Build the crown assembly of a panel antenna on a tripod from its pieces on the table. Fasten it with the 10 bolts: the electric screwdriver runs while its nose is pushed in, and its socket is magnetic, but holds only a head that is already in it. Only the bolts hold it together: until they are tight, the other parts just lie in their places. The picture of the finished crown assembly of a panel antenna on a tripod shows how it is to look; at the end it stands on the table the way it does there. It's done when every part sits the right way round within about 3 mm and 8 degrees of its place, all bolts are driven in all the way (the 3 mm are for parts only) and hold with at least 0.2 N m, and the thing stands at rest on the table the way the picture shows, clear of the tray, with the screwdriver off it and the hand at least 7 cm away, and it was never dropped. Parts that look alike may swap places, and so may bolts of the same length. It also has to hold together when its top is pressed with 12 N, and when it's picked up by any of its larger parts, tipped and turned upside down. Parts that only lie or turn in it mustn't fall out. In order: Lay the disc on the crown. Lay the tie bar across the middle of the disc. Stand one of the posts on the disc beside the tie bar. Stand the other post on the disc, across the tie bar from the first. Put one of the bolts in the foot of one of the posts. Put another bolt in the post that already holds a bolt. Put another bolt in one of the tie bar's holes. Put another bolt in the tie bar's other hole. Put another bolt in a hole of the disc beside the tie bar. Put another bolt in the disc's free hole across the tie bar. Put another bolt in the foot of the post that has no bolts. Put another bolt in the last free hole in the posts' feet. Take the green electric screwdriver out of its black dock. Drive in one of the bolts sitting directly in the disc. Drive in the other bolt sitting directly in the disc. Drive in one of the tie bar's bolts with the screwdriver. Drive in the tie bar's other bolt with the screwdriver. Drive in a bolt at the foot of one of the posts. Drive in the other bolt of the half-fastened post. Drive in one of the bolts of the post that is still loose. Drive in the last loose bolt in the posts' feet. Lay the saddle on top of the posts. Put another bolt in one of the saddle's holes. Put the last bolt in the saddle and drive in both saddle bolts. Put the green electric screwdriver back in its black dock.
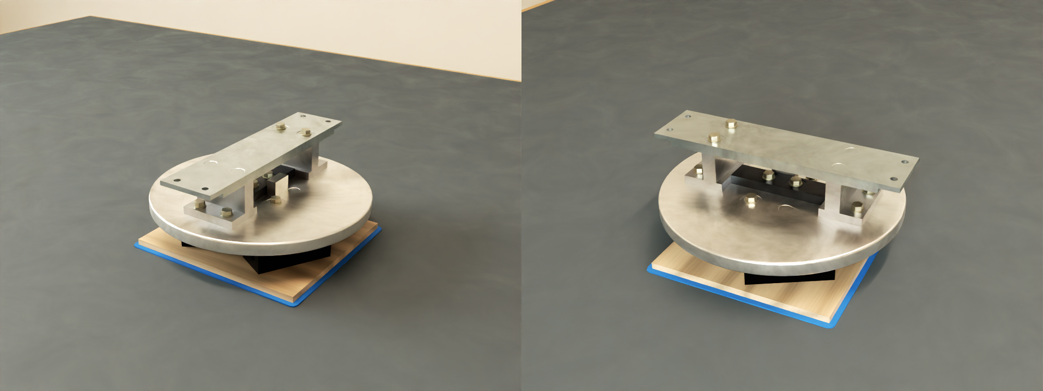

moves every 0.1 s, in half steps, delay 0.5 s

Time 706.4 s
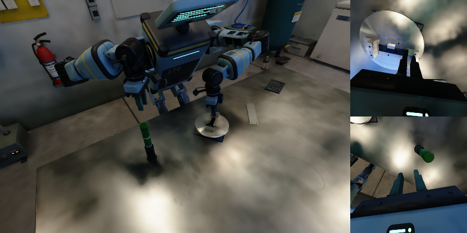C543 R460608381499600500478500402028e391580403 L541656417514599493540500592009e595582465

L500506500
L500504500
L500506500
hold
hold
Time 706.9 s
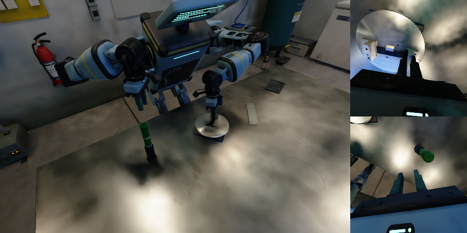C543 R460608381499600500478500402028e391580403 L541658417514599493540500592009e594584464

hold
hold
hold
L500506500500500500515
L500504500500500500509
L498502499
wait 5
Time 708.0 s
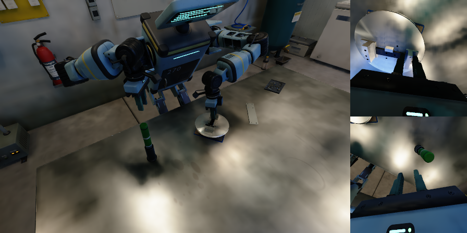C543 R460608381499600500478500402028e391580403 L541659417514599494540500592018e594585464

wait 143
E505500
E518500
E530499
E530499
hold
hold
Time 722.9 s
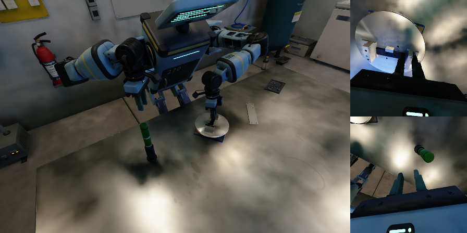C543 R460608381499600500478500402028e391580403 L541659417514599493540500592018e594585464

hold
hold
hold
hold
hold
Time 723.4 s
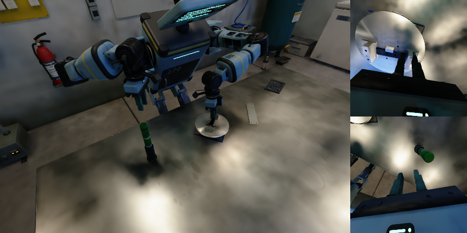C543 R460608381499600500478500402028e391580403 L541659417514599493540500592018e594585464

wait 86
L500498500
L500492500
L502484501
L502472501
L505462504502500501500
L517460515504500505500
L531462525504500508500
L550470537506502509500
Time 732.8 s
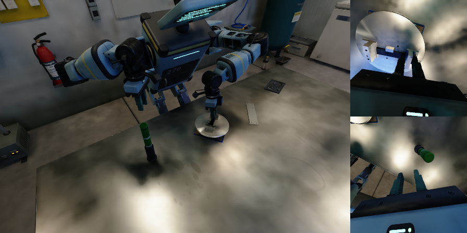C543 R460608381499600500478500402028e391580403 L541659417514599494540500592018e594584464

L563480546508502513500
L571488555511502515500e571502572
L575492560513502517500
L577492561511504515500
L577492561510502517500
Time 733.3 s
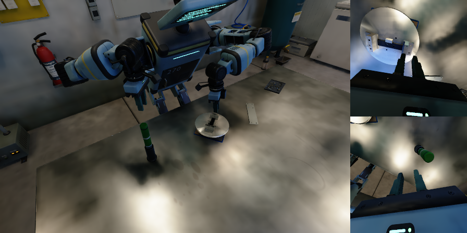C543 R460608381499600500478500402028e391580403 L545649420511599495540500591018e599580469

L579494561510502517500e551514592
Re499496502 L581494559510502517503
L581498559511502515500
L581502559511502515500
L578512562513504517496
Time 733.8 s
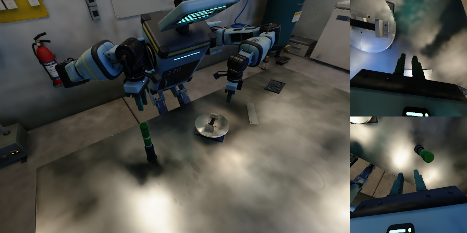C543 R460608381499600500478500402028e391581403 L564645435497600503543498590018e618581489

L579506558510504517500
L579508561510502517500
L578506560508502516500
L577508557508502516500
L577508554510502517500e501508543
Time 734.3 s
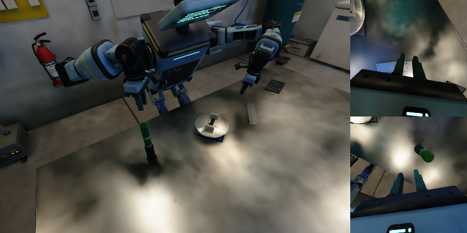C543 R460608381499600500478500402028e391580403 L584644450483598512545497589021e630585514

L579510558510502517500
L581512559510502517500
L578518562511502515500
L575520560509504514500
L575522560508504516500
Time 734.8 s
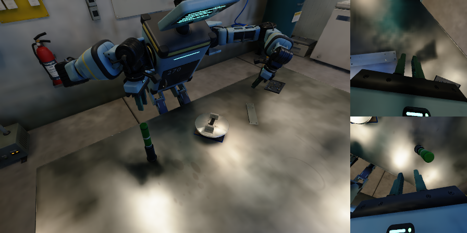C543 R460608381499600500478500402028e391580403 L607646468466592521548498588017e632592533

L576522558508502516500e501508496
L577522557508502516500
L575520553508502516500
L564526547508502513500e502504460
L552530538507502510500e501496451
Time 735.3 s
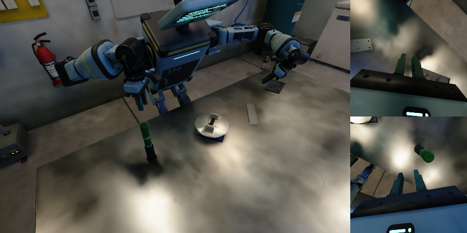C543 R460608381499600500478500402028e391579403 L629650484452583529550498587017e632595541

L541528525504502505500
L527526515503502502500
L512522507
L504518501
L501510498
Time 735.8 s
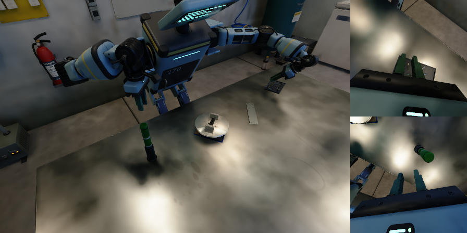C543 R460608381499600500478500402028e391580403 L649656500440572535551500586017e633598535

hold
hold
hold
hold
hold
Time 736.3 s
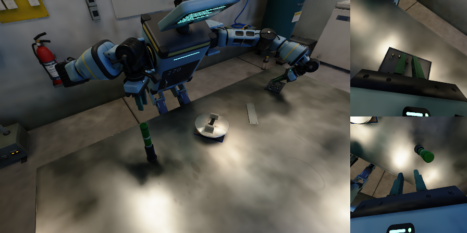C543 R460608381499600500478500402028e391580403 L655663504438568538552500585017e632600528

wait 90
L500506500
L498514499500498500500
L498520499500496500500
L499524502
L500520500
L500514500
L501508498
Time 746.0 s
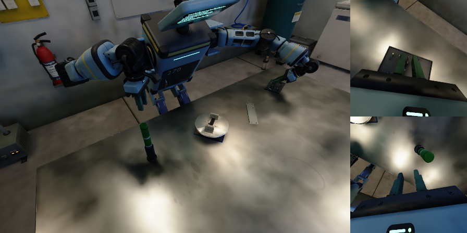C543 R460608381499600500478500402028e391580403 L655664504438569538552500585017e632601527

hold
hold
L500500500500500500483
hold
hold
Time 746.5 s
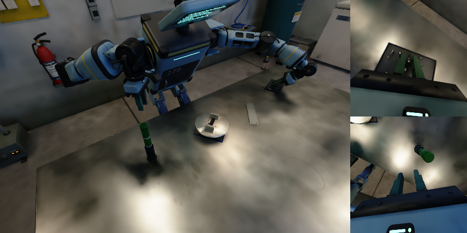C543 R460608381499600500478500402028e391580403 L655669504437569537551500586017e632604526

hold
hold
hold
hold
hold
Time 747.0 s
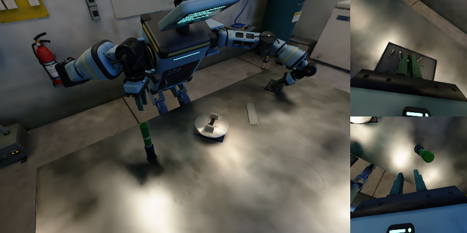C543 R460608381499600500478500402028e391580403 L655669503437569537551500586008e632604525

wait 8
L499496502
L499490502
L497478498497500500500
L490468493494502501500
L479464485490504500500
L466464472484506501500e502468534
L450464461476510502500
L435468450468512504500
L426470446463514503500
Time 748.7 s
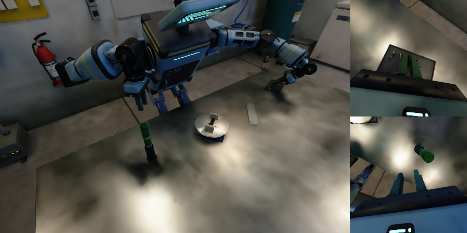C543 R460608381499600500478500402028e391580403 L655667503437569536551501586008e632602527

L421472442462516502500
L422474440461516499500
L421476439461518499500e496490522
L419480438462518497500
L419482438464518496500
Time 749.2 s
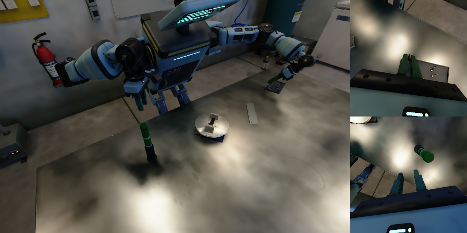C543 R460608381499600500478500402028e391580403 L641656493440575526558520579008e632595538

L419486438462520494500
L422490438463520493500e500494493
Re501506498 L422492438464520491500
L423492439464520491500e503494480
L422494440465520490500
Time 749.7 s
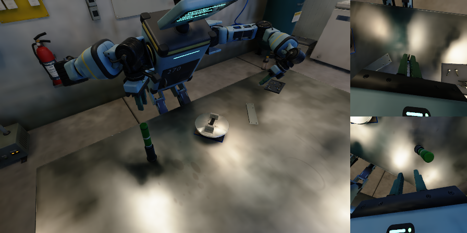C543 R460608381499600500478500402028e391579404 L619650477445583508571542556008e632593546

L423490439465522487500
L424496442466522485500e502492460
Re501508498 L423496439466520485500
L420498436466520482500e499490440
L419502438467522481500
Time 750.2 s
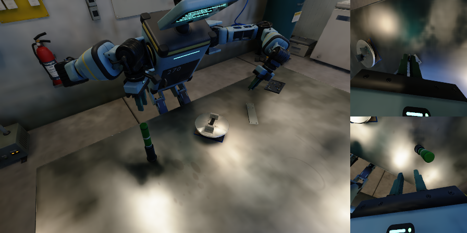C543 R460608381499600501478500402028e391580403 L600648462450586492582550529008e632592543

L419502438468522479500
L419506438470520480500e485488412
L422506438471520479500
L423508439471520476500
L430512444474518478500
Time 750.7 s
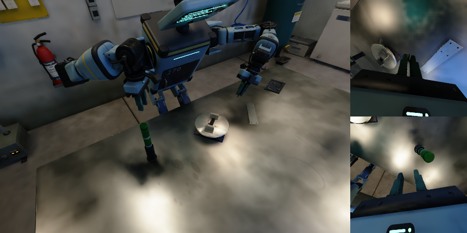C543 R460608381499600500478500402028e391580403 L577646444461587471592539493008e632590530

L441518452480516480500
L459522465485512484500
L472524477490506490500
L487522488495502496500
L496518495
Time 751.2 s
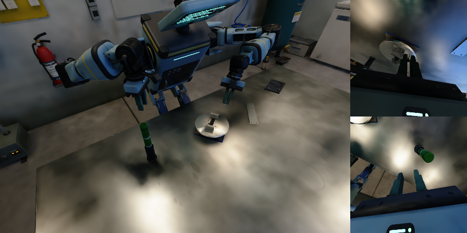C543 R460608381499600500478500402028e391581403 L555648428471584454593514467008e627587506

L500512500
hold
hold
hold
hold
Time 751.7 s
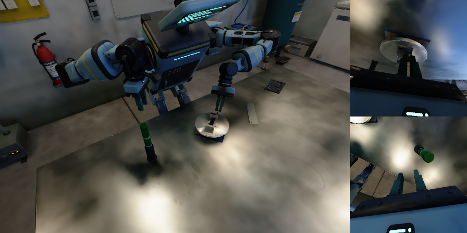C543 R460608381499600500478500402028e391581403 L546653420476582448591501460008e621591492

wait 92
L498504499502500507500
L498508499505500514500e506504509
L500508500505500511500
L500508500
hold
L500506500
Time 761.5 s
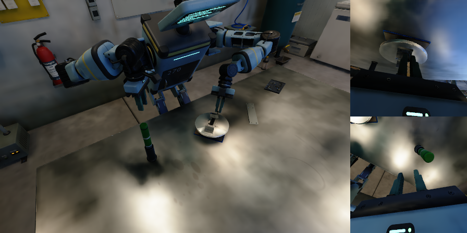C543 R460608381499600500478500402028e391581403 L546654421476582448591501460008e621592492

L499504502
L497502500
L498502499
L500502497
hold
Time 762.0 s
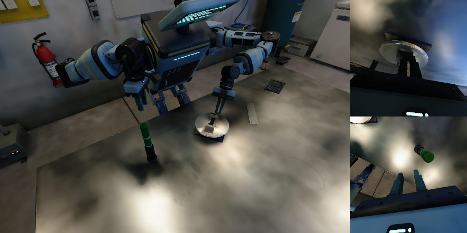C543 R460608381499600500478500402028e391581403 L546656420471581450591508460008e622593493

L504500498
L503498500
L503498502
L502500504
L500502503
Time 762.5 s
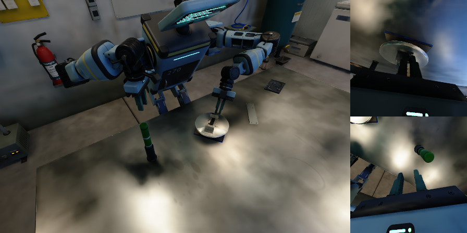C543 R460608381499600500478500402028e391581403 L546657420471581450591508460008e622593492

hold
L499504502
hold
hold
hold
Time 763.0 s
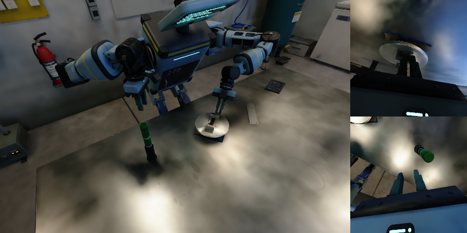C543 R460608381499600500478500402028e391581403 L546656420470581449591508460008e622593493

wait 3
L502498501
L502496501
hold
hold
L499502502
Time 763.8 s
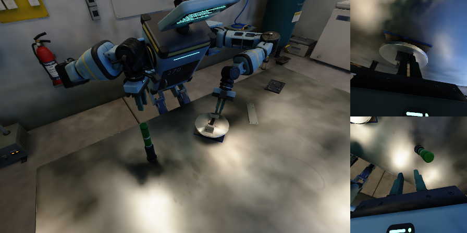C543 R460608381499600500478500402028e391581403 L546657420471581450591508460008e622594493

L496502502
L497502500
L497502498
L500502497
hold
L503500500
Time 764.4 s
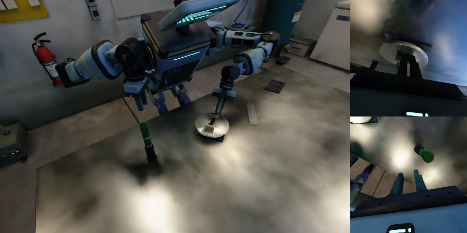C543 R460608381499600500478500402028e391581403 L546657420471581449591508460008e622593493

L503500502
L502500504
L499500504
hold
L499502502
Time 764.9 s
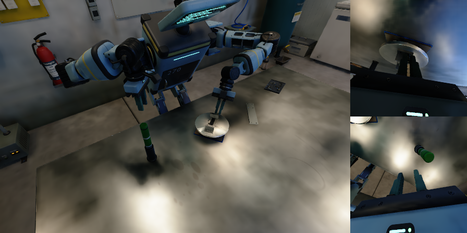C543 R460608381499600500478500402028e391581403 L546657420471581450591508460008e622594492

L498502499
hold
hold
L500500500
hold
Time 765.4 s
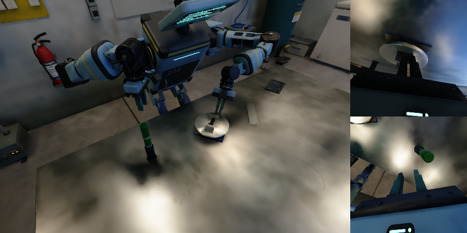C543 R460608381499600500478500402028e391581403 L546657420471581449591508460008e622594493

hold
L500502500
L500504500500500500514
L500504500500500500504
hold
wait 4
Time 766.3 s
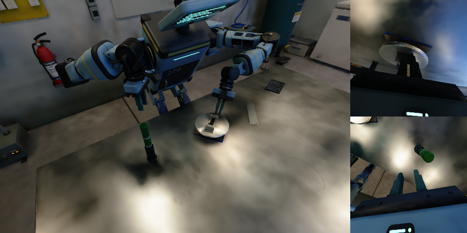C543 R460608381499600500478500402028e391581403 L546658420471581450591508460014e622594493

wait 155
L500496500
L501490498
L509482502500494503500
L516478505504486505500
L529476511507474510500
L545476516509460514500
L562482521511448518500e522494551
